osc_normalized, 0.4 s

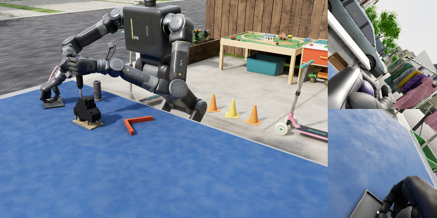R 531 -224 771, 6 -3 -100, 91 -40 7, 0, tips 18 40 106, 19 53 108, 6 44 69, -10 41 61, -21 40 55. L 542 -16 1040, 38 -92 12, -91 -39 -12, 0, tips 37 -64 103, 20 -35 71, 5 -34 70, -9 -30 66, -22 -31 61. Base. Camera 1397 1328 1423, -69 -62 -38, -66 75 0

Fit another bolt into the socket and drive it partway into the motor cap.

[0.006, 0.001, -0.004, 0.000, 0.000, 0.000, 1.00, 0.000, 0.000, 0.000, 0.000, 0.000, 0.000, 0.000, 0.000, 0.000, 0.001, -0.001, 0.006, -0.003, 0.000, 0.006, 0.007, -0.001, 0.290, 0.000, 0.000, 0.000, 1.00, 0.000, 0.000, 0.000, 0.000, 0.000, 0.000, 0.000, 0.000, 0.000, 0.000, 0.000, 0.000, 0.000, 0.000, 0.000, 0.000, 0.000, 0.000]
